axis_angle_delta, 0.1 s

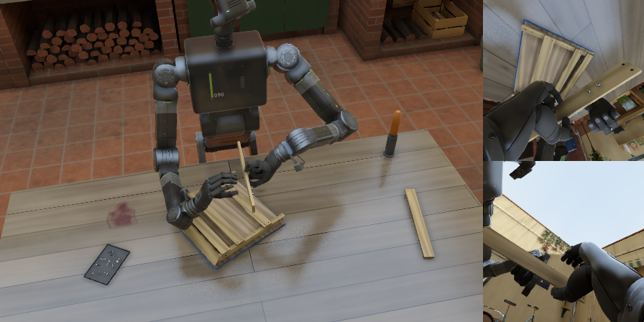R 438 -47 249, 0 100 0, 0 0 100, 60, tips 15 10 124, 21 84 126, 4 84 125, -12 85 121, -28 87 109. L 399 -8 250, 1 -100 0, 0 0 100, 18, tips 17 -24 107, 18 -70 108, 6 -45 63, -10 -43 56, -22 -41 51. Base. Camera 1568 -158 1415, -73 9 -68, 16 99 -4

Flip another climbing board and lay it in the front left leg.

right position: -0.1 2.5 -0.1; rotation: -0.66 0.75 0.00 0.6; gripper: 6.0; thumb: 0.0 0.0 0.0; index: 0.0 0.0 0.0; middle: 0.0 0.0 0.0; ring: 0.0 0.0 0.0; little: 0.0 0.0 0.0
left position: 0.0 0.0 0.0; gripper: 0.3; thumb: 0.1 -1.7 -0.7; index: 0.2 1.6 -0.7; middle: 0.0 0.0 0.0; ring: 0.0 0.0 0.0; little: 0.0 0.0 0.0
base: 0.0 0.0 0.0
